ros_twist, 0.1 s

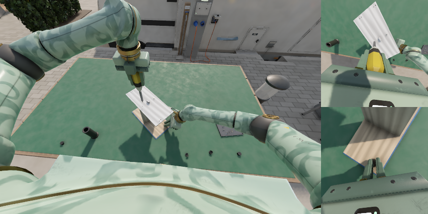R 407 -2 21, 0 57 -82, 100 1 0, 10. L 431 132 361, 1 0 -100, 1 -100 0, 33. Base. Head 5 57. Camera 113 7 676, 54 5 -84, 9 -100 0

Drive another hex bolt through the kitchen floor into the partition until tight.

right_twist: {linear: {x: 0.000, y: 0.000, z: 0.000}, angular: {x: 0.00, y: 0.00, z: 0.00}}
right_gripper: {position: 0.010}
left_twist: {linear: {x: 0.000, y: 0.000, z: 0.000}, angular: {x: 0.00, y: 0.00, z: 0.00}}
left_gripper: {position: 0.000}
cmd_vel: {linear: {x: 0.000, y: 0.000}, angular: {z: 0.00}}
head: {pan: 0.00, tilt: 0.00}
